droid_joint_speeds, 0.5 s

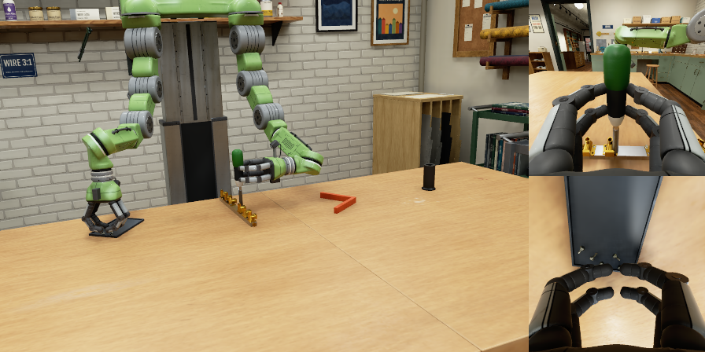R joints 26 10 28 56 35 -109 -53, 525 -411 780, 8 -4 -100, 47 88 0, 8, tips 18 -12 131, 18 12 131, -18 12 131, -18 -12 131. L joints 7 9 24 38 127 -116 19, 515 1 898, 5 -100 1, -100 -5 -2, 21, tips 19 18 145, 18 -19 145, -18 -19 145, -18 18 145. Torso joints 731. Base. Camera 1858 -417 1242, -91 34 -25, 36 93 -5

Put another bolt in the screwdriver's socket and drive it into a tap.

[0.00, 0.01, 0.00, -0.01, 0.00, 0.00, 0.00, 0.94, 0.000, 0.000, 0.000, 0.000, 0.000, 0.000, 0.000, 0.000, 0.000, 0.000, 0.000, 0.000, 0.01, 0.06, -0.06, -0.07, 0.02, -0.02, -0.04, 0.94, 0.000, 0.000, 0.000, 0.000, 0.000, 0.000, 0.000, 0.000, 0.000, 0.000, 0.000, 0.000, 0.000, 0.000, 0.000, 0.000]
